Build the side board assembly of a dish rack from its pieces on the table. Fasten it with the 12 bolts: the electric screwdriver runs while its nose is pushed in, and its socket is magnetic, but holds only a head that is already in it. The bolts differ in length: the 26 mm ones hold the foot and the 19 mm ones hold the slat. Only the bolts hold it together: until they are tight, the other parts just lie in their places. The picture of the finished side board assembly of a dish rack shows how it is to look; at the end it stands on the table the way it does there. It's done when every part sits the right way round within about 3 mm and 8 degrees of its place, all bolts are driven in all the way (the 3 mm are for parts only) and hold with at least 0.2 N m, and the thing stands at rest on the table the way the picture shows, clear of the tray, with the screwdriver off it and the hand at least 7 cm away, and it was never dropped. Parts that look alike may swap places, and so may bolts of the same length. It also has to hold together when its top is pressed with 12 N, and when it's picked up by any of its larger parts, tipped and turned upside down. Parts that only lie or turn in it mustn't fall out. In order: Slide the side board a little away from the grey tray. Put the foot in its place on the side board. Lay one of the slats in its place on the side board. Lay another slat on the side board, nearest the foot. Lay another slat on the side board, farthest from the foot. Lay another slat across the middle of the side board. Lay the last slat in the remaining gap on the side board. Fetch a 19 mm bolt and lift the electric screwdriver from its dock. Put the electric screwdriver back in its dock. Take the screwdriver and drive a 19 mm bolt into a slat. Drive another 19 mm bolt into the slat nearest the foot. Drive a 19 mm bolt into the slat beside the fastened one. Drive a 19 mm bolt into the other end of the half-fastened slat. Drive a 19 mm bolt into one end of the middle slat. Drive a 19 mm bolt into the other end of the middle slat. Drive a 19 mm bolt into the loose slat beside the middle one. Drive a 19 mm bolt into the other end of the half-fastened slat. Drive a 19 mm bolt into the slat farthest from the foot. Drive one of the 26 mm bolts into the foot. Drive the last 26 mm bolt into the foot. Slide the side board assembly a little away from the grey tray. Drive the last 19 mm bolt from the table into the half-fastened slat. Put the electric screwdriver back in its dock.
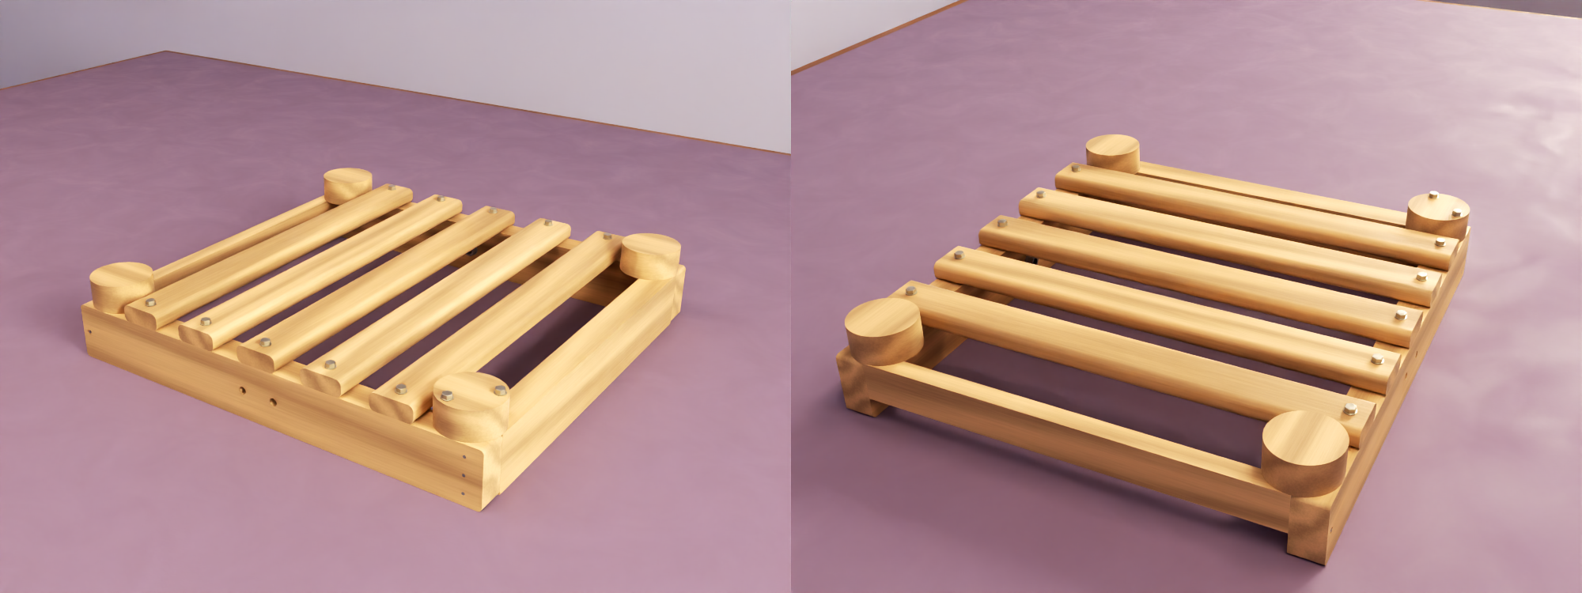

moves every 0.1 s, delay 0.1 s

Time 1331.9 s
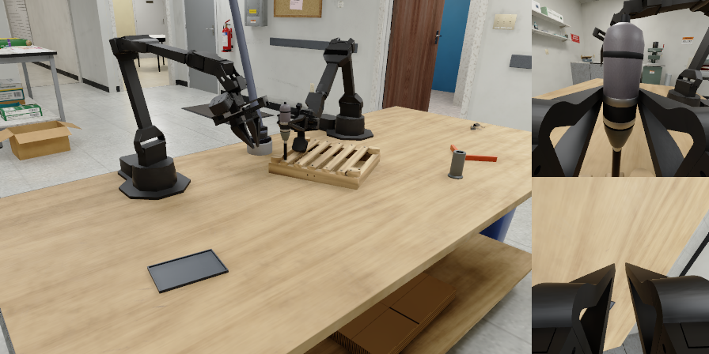C523 R492585499535591478586459471012 L514587566447486416415503553035

hold
L499509500
hold
hold
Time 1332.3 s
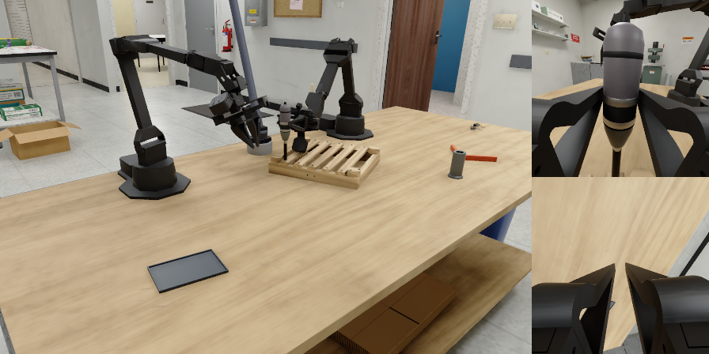C523 R492585499535591478586459471012 L514587566447486416415503553035

hold
hold
L500509500
hold
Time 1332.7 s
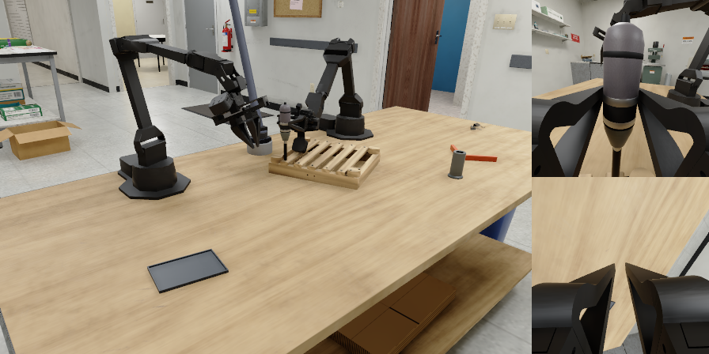C523 R492585499535591478586459471012 L514587566447486416415503553035

hold
hold
hold
hold
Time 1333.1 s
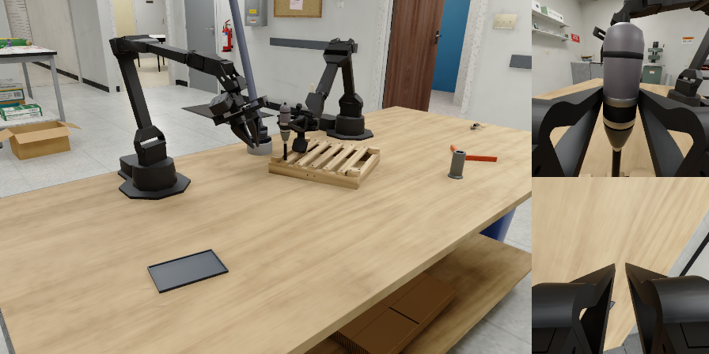C523 R492585499535591478586459471012 L514587566447486416415503553035

hold
hold
L500509501
hold
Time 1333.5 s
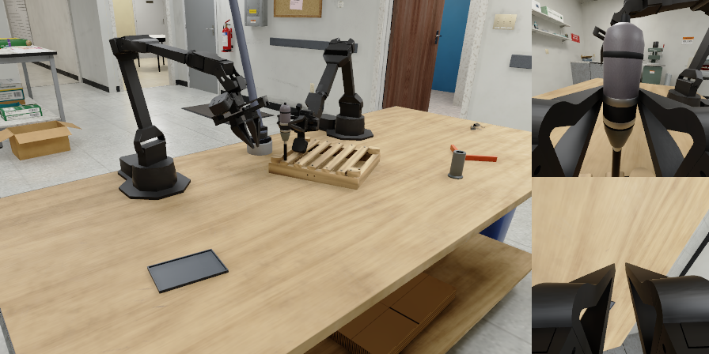C523 R492585499535591478586459471012 L514587566447486416415502553035

hold
hold
hold
hold
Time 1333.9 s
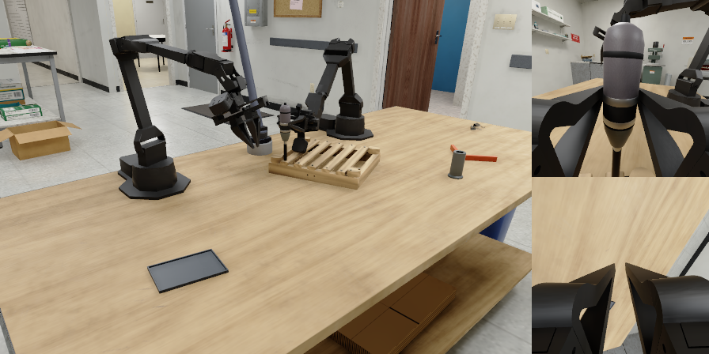C523 R492585499535591478586459471012 L514588566447486416415502553035

hold
L500509501
L500509501502500499500
hold
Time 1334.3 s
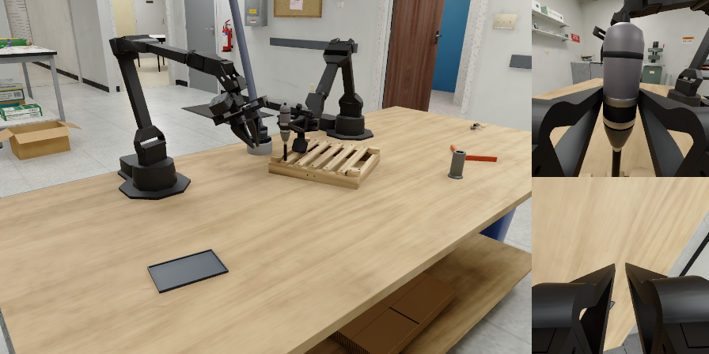C523 R492585499535591478586459471012 L514588566447486416415503553035

L500509500
hold
hold
L500509500
